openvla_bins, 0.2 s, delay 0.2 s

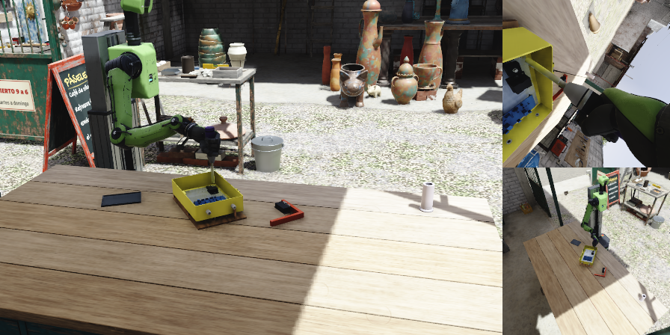R -141 -59 1889, 19 48 -85, 97 2 23, 0, tips 37 65 102, 20 34 72, 6 34 72, -9 30 67. Base. Camera 1590, -3 -93 -37

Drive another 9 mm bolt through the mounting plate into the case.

128 122 126 128 129 128 0 128 128 128 128 128 128 128 128 128 128 128 128 128 128 128
